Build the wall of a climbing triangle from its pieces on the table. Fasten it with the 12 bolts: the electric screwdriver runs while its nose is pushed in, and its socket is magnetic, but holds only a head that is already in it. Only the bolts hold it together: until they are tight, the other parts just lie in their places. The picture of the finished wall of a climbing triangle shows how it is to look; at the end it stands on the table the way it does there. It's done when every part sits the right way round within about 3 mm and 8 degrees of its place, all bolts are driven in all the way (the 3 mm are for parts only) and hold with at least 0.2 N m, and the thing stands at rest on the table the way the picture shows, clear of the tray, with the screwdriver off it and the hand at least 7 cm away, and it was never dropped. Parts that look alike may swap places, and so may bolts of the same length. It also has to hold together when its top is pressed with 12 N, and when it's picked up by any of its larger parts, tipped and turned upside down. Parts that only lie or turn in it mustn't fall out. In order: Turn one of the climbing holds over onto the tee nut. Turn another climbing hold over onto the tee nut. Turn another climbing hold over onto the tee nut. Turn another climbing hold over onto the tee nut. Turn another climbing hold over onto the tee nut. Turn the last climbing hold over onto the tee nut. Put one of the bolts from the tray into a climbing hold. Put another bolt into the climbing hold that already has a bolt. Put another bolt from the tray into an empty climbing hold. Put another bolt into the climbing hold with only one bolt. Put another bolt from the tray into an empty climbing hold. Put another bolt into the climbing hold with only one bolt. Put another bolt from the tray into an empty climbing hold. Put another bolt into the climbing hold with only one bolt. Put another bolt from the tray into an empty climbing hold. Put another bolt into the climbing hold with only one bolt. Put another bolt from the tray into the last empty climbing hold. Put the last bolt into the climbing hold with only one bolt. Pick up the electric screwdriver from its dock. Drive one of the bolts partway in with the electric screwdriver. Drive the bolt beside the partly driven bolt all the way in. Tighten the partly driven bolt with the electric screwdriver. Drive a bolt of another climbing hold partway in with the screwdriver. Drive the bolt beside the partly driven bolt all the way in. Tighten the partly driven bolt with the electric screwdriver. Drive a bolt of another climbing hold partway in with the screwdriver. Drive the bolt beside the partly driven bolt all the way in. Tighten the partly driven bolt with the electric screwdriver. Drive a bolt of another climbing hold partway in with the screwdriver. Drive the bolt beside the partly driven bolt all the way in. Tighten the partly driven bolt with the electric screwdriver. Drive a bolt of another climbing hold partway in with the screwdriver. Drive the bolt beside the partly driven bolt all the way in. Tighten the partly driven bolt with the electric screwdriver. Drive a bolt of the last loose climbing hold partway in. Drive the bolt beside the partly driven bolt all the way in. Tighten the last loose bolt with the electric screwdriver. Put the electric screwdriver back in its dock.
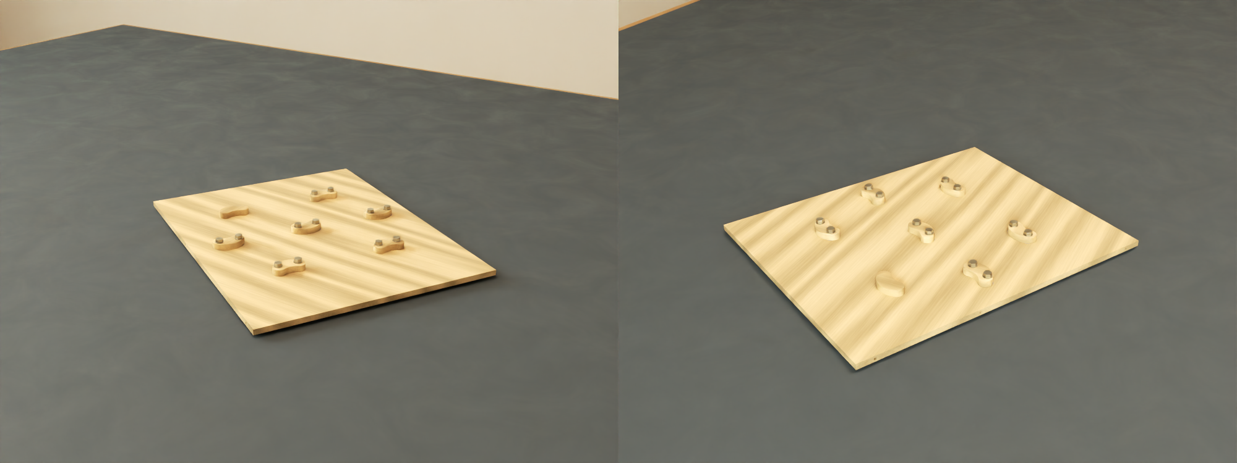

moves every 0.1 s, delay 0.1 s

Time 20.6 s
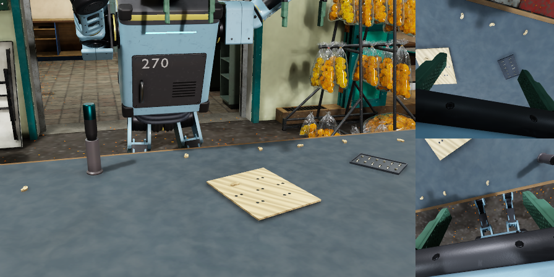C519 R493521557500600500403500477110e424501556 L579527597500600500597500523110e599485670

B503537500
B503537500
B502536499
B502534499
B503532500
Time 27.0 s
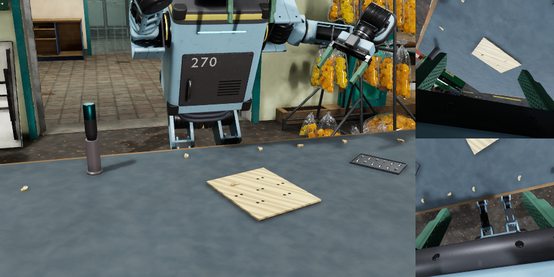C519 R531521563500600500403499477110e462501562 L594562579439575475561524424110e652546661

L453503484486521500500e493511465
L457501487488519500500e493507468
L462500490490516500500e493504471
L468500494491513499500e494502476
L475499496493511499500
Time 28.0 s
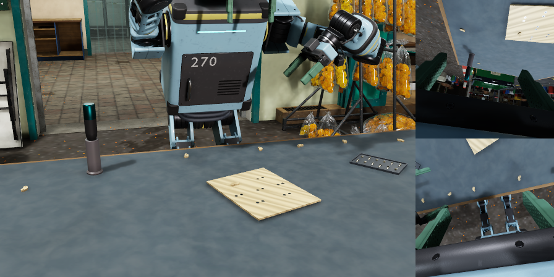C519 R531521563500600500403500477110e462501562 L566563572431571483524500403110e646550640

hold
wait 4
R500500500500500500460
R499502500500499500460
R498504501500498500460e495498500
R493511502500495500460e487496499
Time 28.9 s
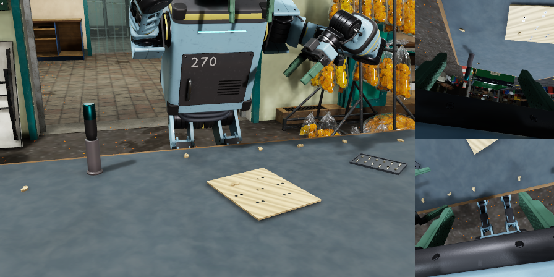C519 R531522563500600500403500476084e461501562 L566563572431571483524500403110e646550640

R488519503500492500462e478496498
R483529505500488500500e471497498 L500500500
R480536506500484500500e468497499
R479540507500483500500e470504497
R479540508501483500500
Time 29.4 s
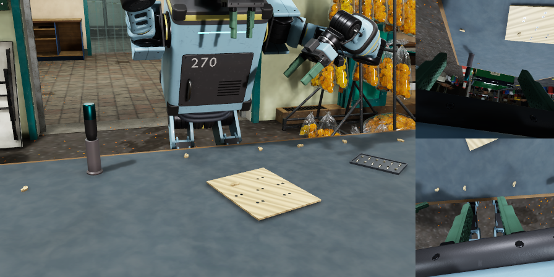C519 R524534565499600499409499459039e450499561 L566563572431571483524500403110e646551640

R479542507501483500500
R477544507500482500500
R476543507500482500500e476524495
R477542508500483500500
R478544508500483500500
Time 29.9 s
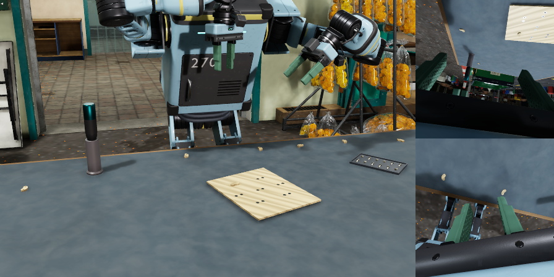C519 R510560570500600499430499428039e434514558 L566563572431571483524500403110e646550640

R479546507500483500500
R478548506500482500500
R478549505500482500500
R478550506500483500500
R479550507500483501500
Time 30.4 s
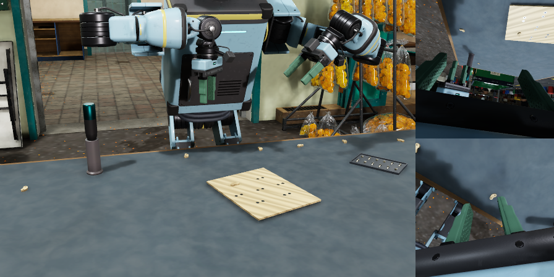C519 R500584573500600499455500411039e424528558 L566563572431571483524500403110e646550640

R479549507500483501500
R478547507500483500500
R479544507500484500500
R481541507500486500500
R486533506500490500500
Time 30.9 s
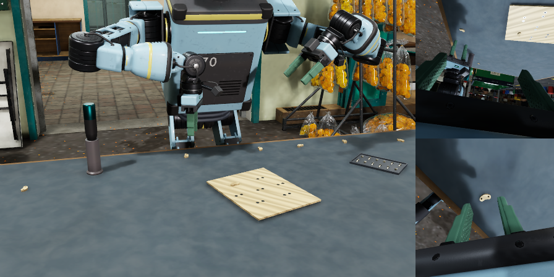C519 R487612578500600500488500401039e412545563 L566563572431571483524500403110e646550640

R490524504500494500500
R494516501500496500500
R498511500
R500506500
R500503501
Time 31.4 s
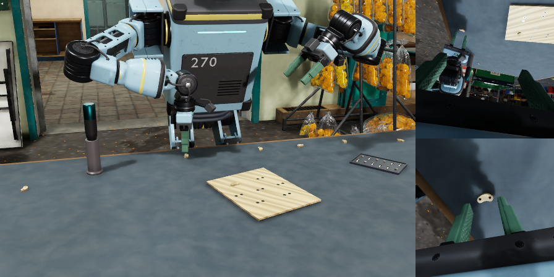C519 R483623579500600500498500400039e410549565 L566563572431571483524500403110e646550640

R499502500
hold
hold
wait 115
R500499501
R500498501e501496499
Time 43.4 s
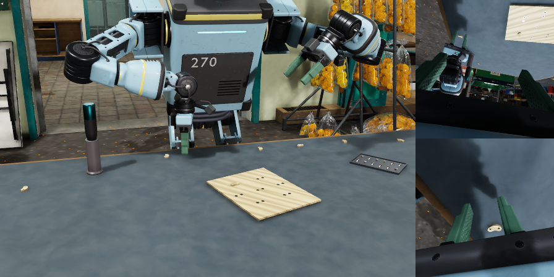C519 R483623579500600500497500400039e410550565 L566563572431571483524500403110e646550640

R500497500
R499496500
R494495499500501500500
R487493499500503500500
R478494498500505500500
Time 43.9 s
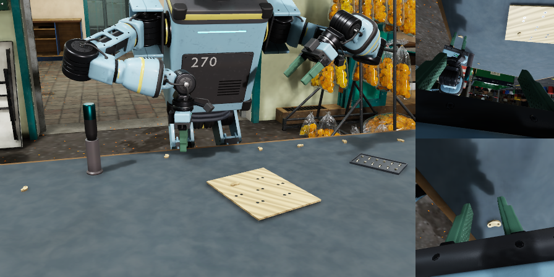C519 R481621579500600500496500400039e409548565 L566563572431571483524500403110e646550640

R470497497500506500500
R471502498500506500500
R477506499500505500500
R486507499
R495506499
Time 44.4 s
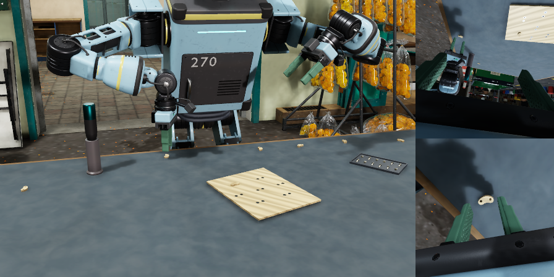C519 R468622578500600500486500401039e394546574 L566563572431571483524500403110e646550640

R499505500
R500504500
hold
hold
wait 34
R500503501
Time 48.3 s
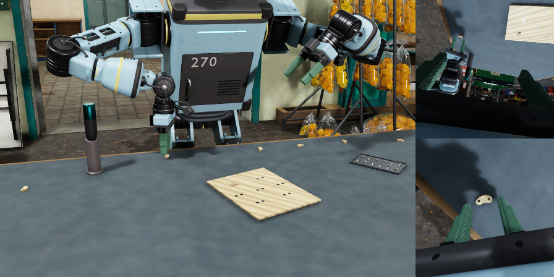C519 R467624578500600500486500401039e393547575 L566563572431571483524500403110e646550640

R501509501
R502513500
R501511500
R500506500
hold
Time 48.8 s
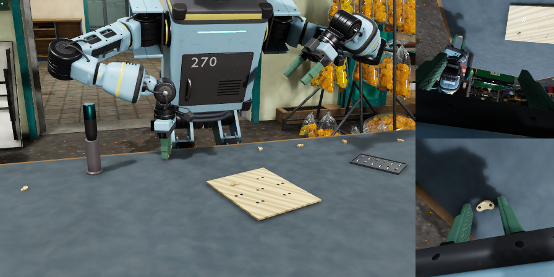C519 R468628578500600500486500401039e395549575 L566563572431571483524500403110e646550640

R500500500500500500495
hold
R500500500500500500495
hold
R500500500500500500495
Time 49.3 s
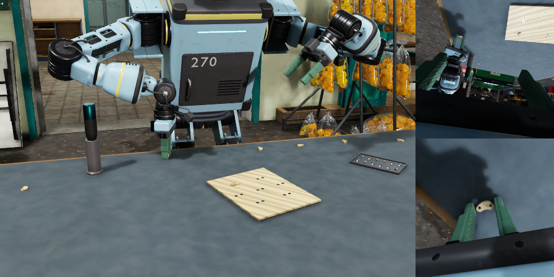C519 R468628578500600500486500401029e395549575 L566563572431571483524500403110e646550640

hold
R500500500500501500495
hold
hold
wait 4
Re491529517
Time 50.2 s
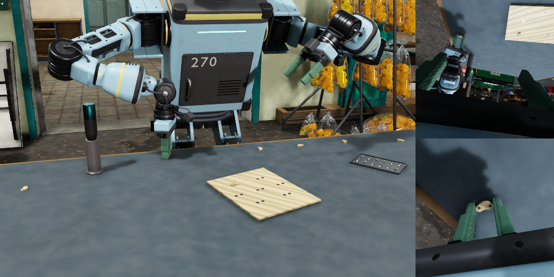C519 R468628578500600500485500401026e395549575 L566563572431571483524500403110e646550640

hold
R498501500500500500500
hold
hold
hold
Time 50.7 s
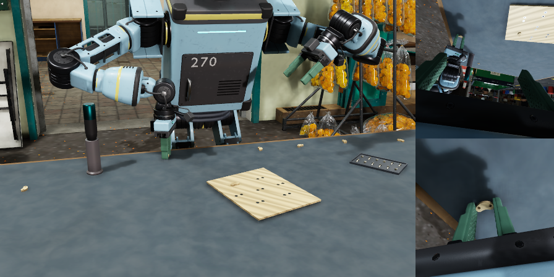C519 R468628578500600500486500401026e392556579 L566563572431571483524500403110e646550640

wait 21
L500500500500500500495
R500497500 L498499500500500501500
R500493500 L494498500499500503495
R500488500 L484495499498500508495
R501484500500500499500 L474491498497500513495
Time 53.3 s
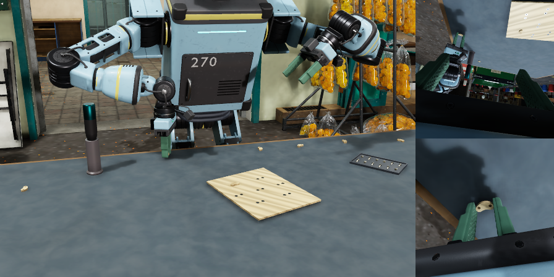C519 R468626578500600500486500401026e392556579 L564563572429568482524500403100e646551640

R505480498501503496500 L464486497495500517495
R510477495503506492500 L456483497494501521495e492518492
R519470490505511486500 L453481496494501523495
R526463486507515481500 L454481495494500524495
R530458484510518478500 L456482496494499524495
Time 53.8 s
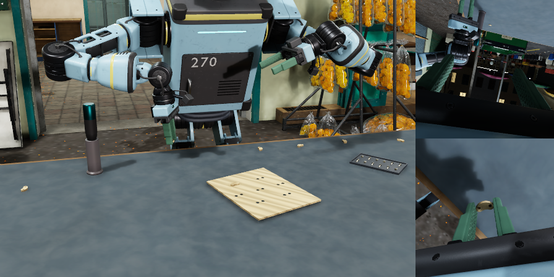C519 R474613575516599504474508404026e389551580 L542554570409536479523500403087e642559636

R530455484513519476500 L458484499494500522495
R530455486515518476500 L464487499495500518495
R530455488516517476500e494492505 L470490498496500514495e481520488
R530455490518516477500 L478494497498500508495
R528456492519515477500 L485497497499500504495
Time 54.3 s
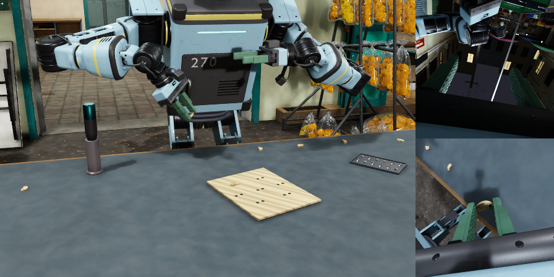C519 R492586567563576516456552427026e384545584 L521547569403502477523499403075e629575628

R526456495521514477500 L491499498499500502495
R525456498522512478500 L494500498500500501495
R525457501524510478500 L497500499500500500495
R525458503524509478500 L499500500500500500495
R524460504524507479500e507512497 L500500501500500500495
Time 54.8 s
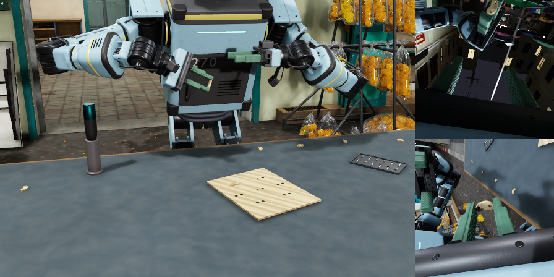C519 R504564566589540522470588462026e385548584 L518546568403500477523499403062e627577626

R522462504523504481500 L500500501500500500495
R518469503519502484500 L501500500500500499495
R513478503515501488500 L500500499500500499495
R507486503510501492500e507517500 L500500500500500500495
R503493502505500496500 L500500500500500500495
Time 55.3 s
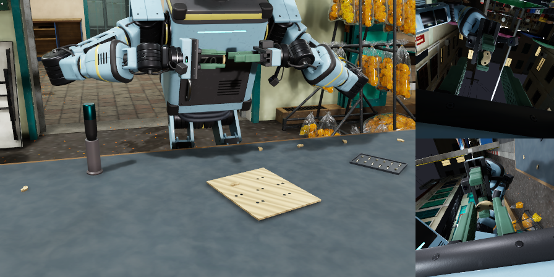C519 R514546567597502523498600498026e390557582 L518546568403500477523499403050e627576626

R501498502 L500500500500500500495
R501500501500500499500 L500500500500500500495
L500500500500500500495
L500500500500500500495
L500500500500500500495
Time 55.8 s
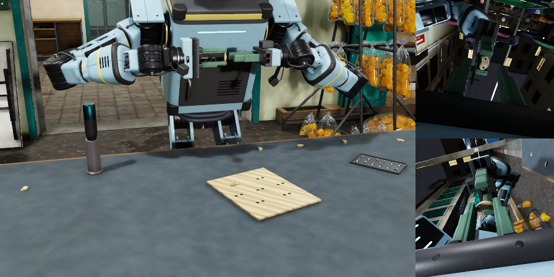C519 R514546567597500523500600500026e390559582 L518546568403500477523499403037e627576626

L500500500500500500495
L500500500500500500495
L500500500500500500495
L500500500500500500496
hold
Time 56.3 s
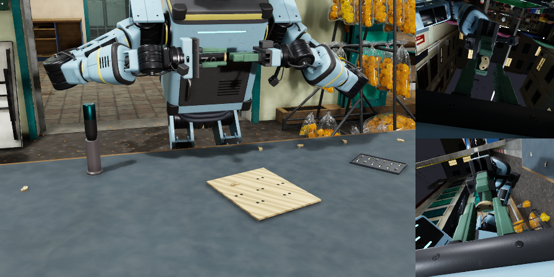C519 R514546568597500523500600499026e390559582 L518546568403500477523499403026e627576626

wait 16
L497500500
L492499499501501500500
L491499498501502499500
L492499497
L493500498501501499500
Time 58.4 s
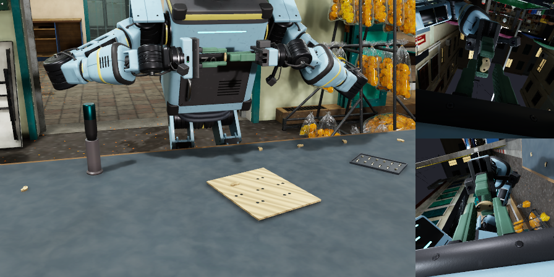C519 R514546567597500523500600499026e390559582 L515546567402501478522500402026e625576622

L495500499
L497500499
L499500499500501500496
hold
L500500500500500500496
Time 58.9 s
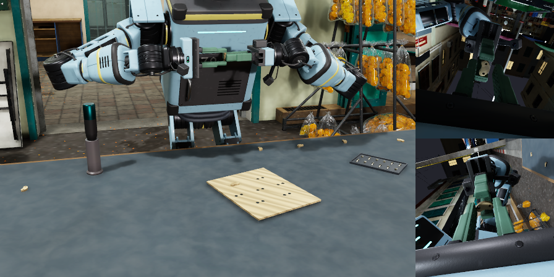C519 R514546568597500523500600499026e390559582 L514546567402502480520500402022e624575621

L500500501500500500496
hold
L500500500500500500496
hold
L500500500500500500496
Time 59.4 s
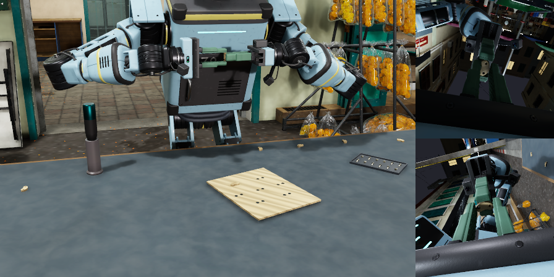C519 R514546568597500523500600499026e390559582 L514546567402502480520500402014e624575621

hold
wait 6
Le472536505
hold
hold
hold
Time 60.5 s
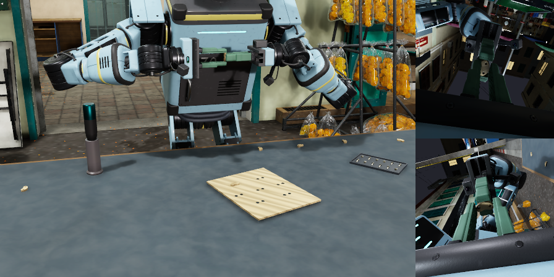C519 R514546568597500523500600499026e390559582 L514546567402502480520500402013e617584622

hold
hold
hold
R500500500500500500515
R500500500500500500513
hold
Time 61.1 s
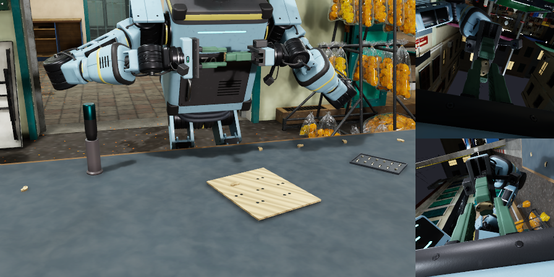C519 R514546568597500523500600499040e390559582 L514546567402502480520500402013e617584622

hold
R499500500
R496500499 L502500500
R493500498e497505506 L504500501
R490500497 L506500501
R487501496501500501500e494504509 L507501500500500499500
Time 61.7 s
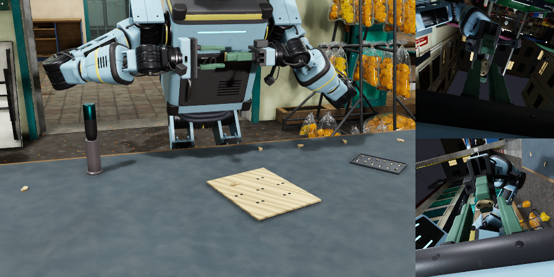C519 R513546567597500523500600499039e389560584 L514546567402502480520500402013e617584623

R483503492502500503500 L508506496502500496500
R481507486504500506500e492498508 L509512492504500492500
R477513477508501511500 L512521485506499486500
R473517470510501515500 L515528479508499481500
R469519466511502516500 L517534476509499478500
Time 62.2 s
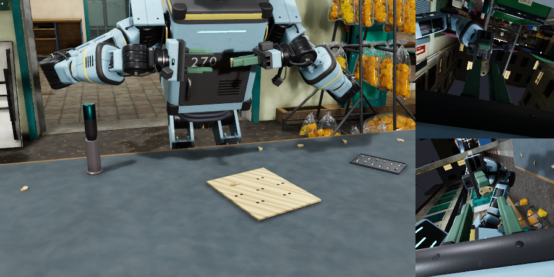C519 R503549561597508523490599507039e385559588 L519551564403515480521503402013e621580622

R467520466512503517500 L517537475509498477500
R467520466512504518500 L516538474510498477500
R466519467512505519500 L517539474510498476500
R465520468511505518500 L519539475509497476500
R464522470511506518500 L520539475508496476500
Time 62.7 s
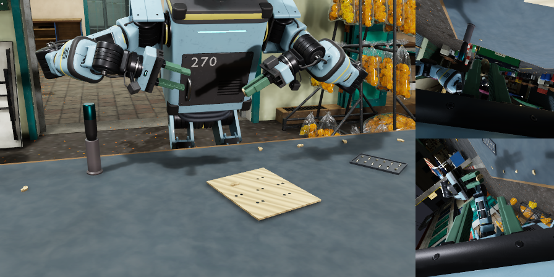C519 R485560542591534522461587530039e383551587 L528571550419557484526510404013e621568612

R464523472511508518500 L520540475508496476500
R464523474510508518500 L519540475508496476500
R463523476509509518500e502491495 L519541475508495476500
R462523478509510517500 L519542475507495476500
R459524480508510517500 L520543475506495476500
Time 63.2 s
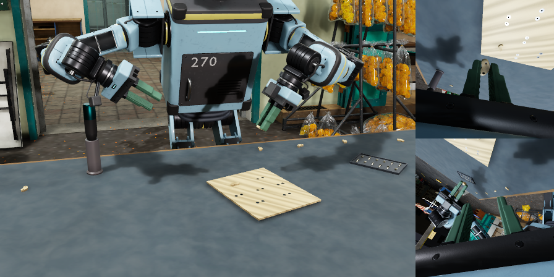C519 R464572527579558519441562552039e385547584 L539594536453588491538511408013e612559601

R459524482508511517500 L520543475506496477500
R459524484508512517500 L519539478505496479500
R458524486507512517500 L516533482503496482500
R456526489506513517500 L511526488502498487500e474497490
R455526491505513517500e496495503 L506520493501499492500
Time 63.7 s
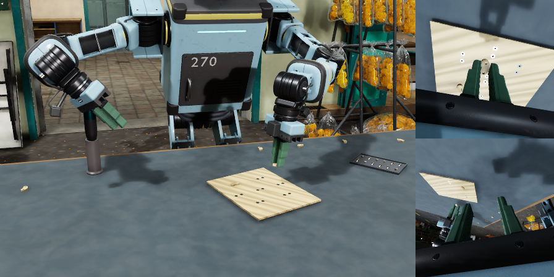C519 R441585518561578515440532573039e385545583 L549615524492600499548503413013e593556591

R454526493504514517500 L503514496
R453525494504514516500 L501511498
R452527497503515516500 L500510500500500500500
R452526499502515516500 L499509501
R450525501501515516500 L499506500
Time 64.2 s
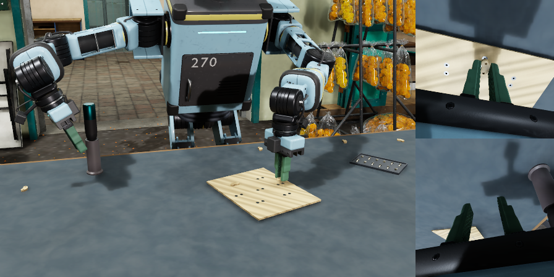C519 R413601515535593509459507591039e382544587 L551624522500600500549500413013e587558589

R449526503501516515500 L499504500
R449526503500516515500
R452526503499515515500e495499507
R456524504499514513500
R463520503498512510500
